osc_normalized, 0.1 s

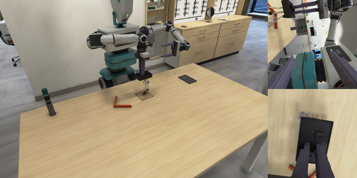R 410 -31 214, 0 0 -100, 100 -7 0, 14. L 286 280 277, -16 -99 0, 0 0 100, 85. Base. Camera 1342 -708 784, -71 46 -53, 56 83 -3

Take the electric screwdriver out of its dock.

[-0.001, 0.000, 0.024, 0.000, 0.000, 0.000, 0.79, 0.000, 0.000, 0.000, 0.000, 0.000, 0.000, -0.33, 0.000, 0.000, 0.000]
